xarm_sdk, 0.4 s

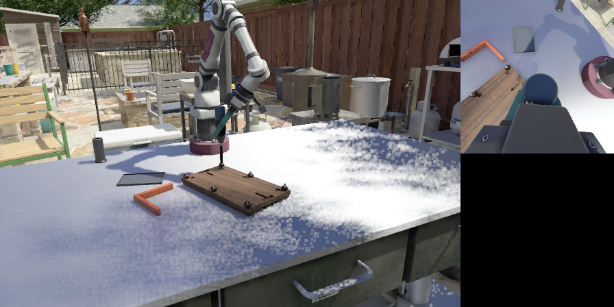R 282 -69 151, -30 -50 -81, -85 52 0, 34. Camera 1343 -471 444, -88 37 -31, 40 92 -3
arm.set_servo_cartesian([281.6, -68.8, 151.1, -179.9, -35.6, -121.3])
arm.set_gripper_position(362)

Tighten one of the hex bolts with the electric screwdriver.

arm.set_servo_cartesian([280.6, -69.1, 152.1, -179.9, -35.4, -121.6])
arm.set_gripper_position(0)
